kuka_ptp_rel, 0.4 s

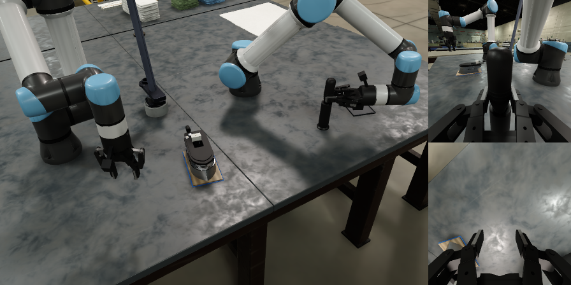R joints 1 -1 118 117 90 36, 499 -279 169, -1 0 -100, -57 -82 1, 57. L joints -40 44 80 36 75 1, 488 520 142, -57 -82 -3, -82 57 0, 35. Camera 1306 -400 865, -70 36 -62, 49 87 -5

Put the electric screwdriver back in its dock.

L: PTP_REL {A1 -0.12, A2 0.35, A3 0.31, A4 0.47, A5 0.20, A6 0.03}
L: GRIP(25.4)
